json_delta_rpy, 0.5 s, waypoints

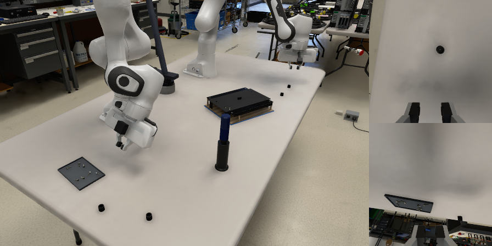R 251 -600 842, -17 -54 -82, 99 -8 -15, 13. L 571 483 862, 0 0 -100, -93 -37 0, 29. Camera 842 -1113 1375, -47 72 -51, 84 54 -1

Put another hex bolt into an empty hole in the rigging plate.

{"right": {"position": {"x": -47.4, "y": -83.6, "z": -19.7}, "rotation": {"roll": -13.2, "pitch": -6.1, "yaw": 9.7}}, "left": {"position": {"x": -0.1, "y": 0.4, "z": 0.0}}}
